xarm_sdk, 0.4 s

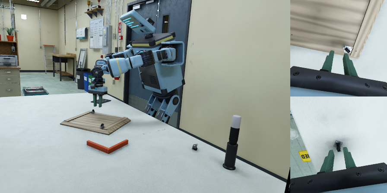R 394 -332 45, 1 0 -100, 100 8 1, 26. L 621 262 77, -1 0 -100, 59 -81 0, 26. Base. Camera 1089 1503 419, -54 -82 -20, -84 54 6
right.set_servo_cartesian([394.4, -331.6, 45.0, 179.6, -0.1, 94.8])
right.set_gripper_position(203)
left.set_servo_cartesian([621.4, 262.4, 77.2, -179.8, 0.3, 35.8])
left.set_gripper_position(203)
base.move(0.0, 0.0, 0.0)

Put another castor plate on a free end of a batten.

right.set_servo_cartesian([395.0, -332.3, 25.3, 179.6, -0.1, 94.8])
base.move(0.1, 0.3, 0.0)
